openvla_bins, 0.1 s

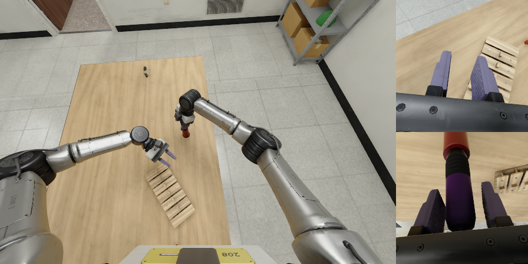R -85 -47 733, -30 50 81, 50 81 -31, 50. L -125 130 639, 73 65 21, -59 75 -30, 30. Base. Head 0 69. Camera 1613, 0 -37 -93

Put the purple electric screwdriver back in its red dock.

131 124 121 128 128 128 136 128 128 128 128 128 128 81 128 128 128 128 128
